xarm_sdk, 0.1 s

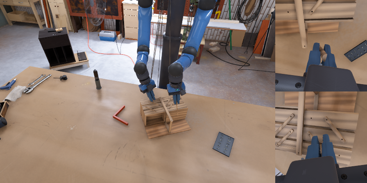R 628 -25 193, 16 41 -90, 70 -68 -19, 9. L 653 128 234, 2 16 -99, -33 93 15, 9. Base. Camera 1397 104 948, -72 -21 -67, -27 96 -1
right.set_servo_cartesian([628.3, -24.9, 192.7, -168.2, -23.3, 41.1])
right.set_gripper_position(82)
left.set_servo_cartesian([652.7, 128.2, 234.0, 171.4, 4.1, -161.2])
left.set_gripper_position(78)
base.move(0.0, 0.0, 0.0)

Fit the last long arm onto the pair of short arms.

right.set_servo_cartesian([611.4, -41.6, 198.0, -171.5, -27.5, 49.0])
right.set_gripper_position(200)
left.set_servo_cartesian([641.9, 95.3, 244.7, 176.8, 4.1, -166.8])
left.set_gripper_position(61)
base.move(0.0, 0.1, 0.0)
